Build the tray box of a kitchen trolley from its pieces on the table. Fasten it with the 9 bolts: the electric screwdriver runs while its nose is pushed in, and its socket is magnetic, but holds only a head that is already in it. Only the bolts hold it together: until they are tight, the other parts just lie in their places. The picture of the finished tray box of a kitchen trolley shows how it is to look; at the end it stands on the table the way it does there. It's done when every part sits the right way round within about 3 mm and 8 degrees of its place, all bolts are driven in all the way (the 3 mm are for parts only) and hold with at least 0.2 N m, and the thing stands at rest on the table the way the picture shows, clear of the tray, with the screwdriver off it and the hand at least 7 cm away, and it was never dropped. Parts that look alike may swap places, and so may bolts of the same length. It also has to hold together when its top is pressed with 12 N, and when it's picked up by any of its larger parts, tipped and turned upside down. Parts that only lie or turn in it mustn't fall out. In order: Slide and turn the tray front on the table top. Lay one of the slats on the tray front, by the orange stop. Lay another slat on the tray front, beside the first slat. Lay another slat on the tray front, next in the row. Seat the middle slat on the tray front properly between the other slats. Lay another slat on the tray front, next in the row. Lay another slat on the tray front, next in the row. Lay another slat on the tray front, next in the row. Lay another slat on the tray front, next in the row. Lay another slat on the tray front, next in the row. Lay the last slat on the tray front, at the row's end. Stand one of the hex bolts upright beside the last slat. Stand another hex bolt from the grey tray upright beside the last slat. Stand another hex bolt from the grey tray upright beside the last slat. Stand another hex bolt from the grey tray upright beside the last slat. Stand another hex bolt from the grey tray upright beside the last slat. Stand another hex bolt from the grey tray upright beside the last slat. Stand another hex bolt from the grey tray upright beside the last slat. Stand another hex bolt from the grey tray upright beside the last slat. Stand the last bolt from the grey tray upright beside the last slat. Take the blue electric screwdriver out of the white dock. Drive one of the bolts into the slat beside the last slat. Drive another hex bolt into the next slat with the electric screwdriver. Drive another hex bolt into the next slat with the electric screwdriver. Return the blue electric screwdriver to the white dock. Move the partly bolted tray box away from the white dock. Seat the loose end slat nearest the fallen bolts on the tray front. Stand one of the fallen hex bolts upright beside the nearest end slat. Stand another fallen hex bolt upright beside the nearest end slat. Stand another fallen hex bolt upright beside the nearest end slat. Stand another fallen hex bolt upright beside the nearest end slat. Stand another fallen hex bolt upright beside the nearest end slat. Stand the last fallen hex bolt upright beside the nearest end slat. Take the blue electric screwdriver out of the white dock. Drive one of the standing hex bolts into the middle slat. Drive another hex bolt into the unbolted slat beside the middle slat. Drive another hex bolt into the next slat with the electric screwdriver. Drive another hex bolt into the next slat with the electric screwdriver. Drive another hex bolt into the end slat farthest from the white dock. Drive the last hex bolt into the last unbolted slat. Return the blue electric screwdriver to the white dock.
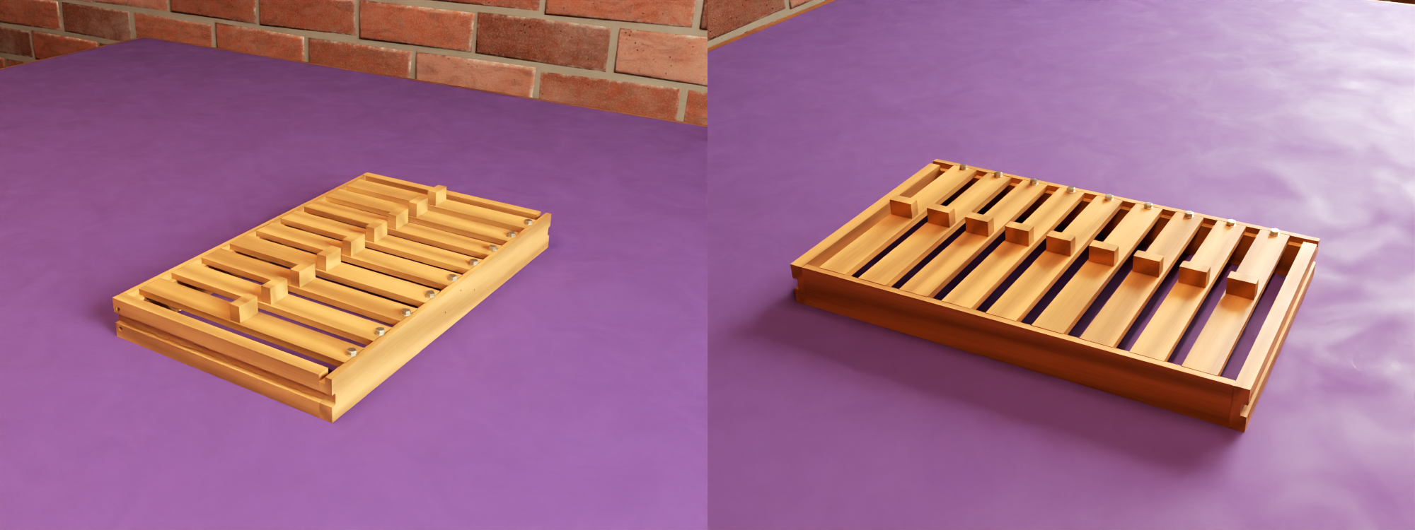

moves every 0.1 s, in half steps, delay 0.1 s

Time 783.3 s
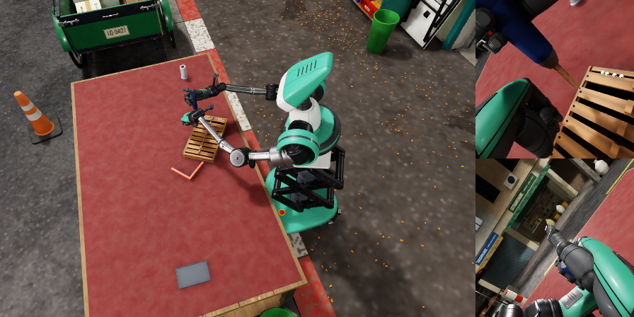C555 R431835570466495406406500534000t566595580i522549584m505544581r488541575l471549578e550864618 L430880568500600500565500424000t521456581i517452625m507457574r490460566l478461559e501845488

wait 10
R502502499
R501506497
R501510497
R499512498
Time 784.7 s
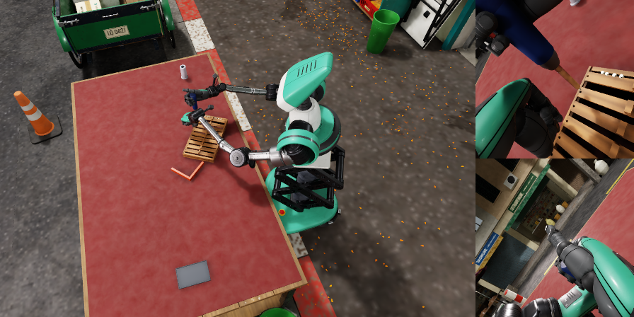C555 R431835570466495406406500534000t566595580i522549584m505544581r488541575l471549578e550864618 L430880568500600500565500424000t521456581i517452625m507457574r490460566l478461559e501845488

R500512500
R502508499
R502504499
hold
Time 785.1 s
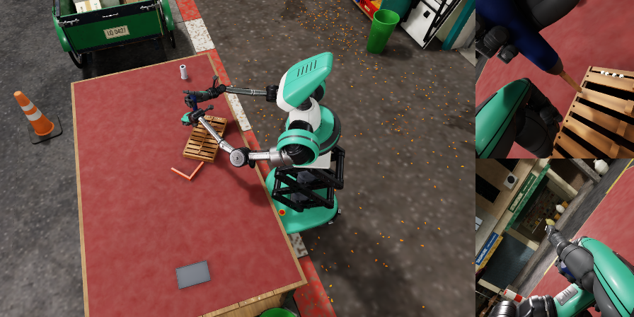C555 R431838569466495406406500534000t566595580i522549584m505544581r488541575l471549578e551865617 L430880568500600500565500424000t521456581i517452625m507457574r490460566l478461559e501845488

hold
hold
R500500500
hold
